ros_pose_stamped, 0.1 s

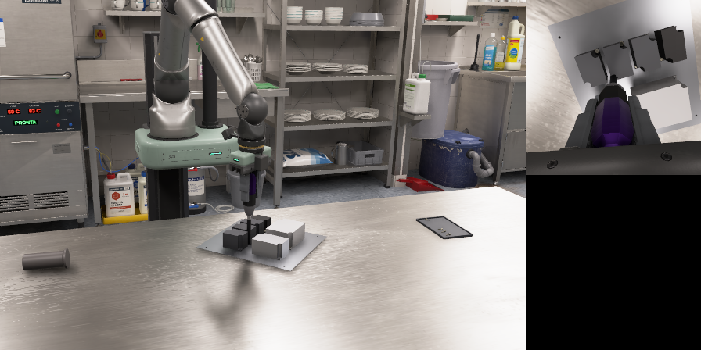R 509 115 149, -5 0 -100, -53 85 2, 31. Base. Camera 1755 -285 595, -90 31 -29, 32 95 2
pose: {position: {x: 0.5093, y: 0.1145, z: 0.1493}, orientation: {x: 0.277, y: -0.961, z: -0.006, w: 0.023}}
gripper: {position: 0.0307}
base: {forward: 0.0000, left: 0.0000, turn_left: 0.000}

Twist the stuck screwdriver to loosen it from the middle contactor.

pose: {position: {x: 0.5094, y: 0.1146, z: 0.1477}, orientation: {x: 0.276, y: -0.961, z: -0.006, w: 0.026}}
gripper: {position: 0.0207}
base: {forward: 0.0000, left: 0.0001, turn_left: 0.000}
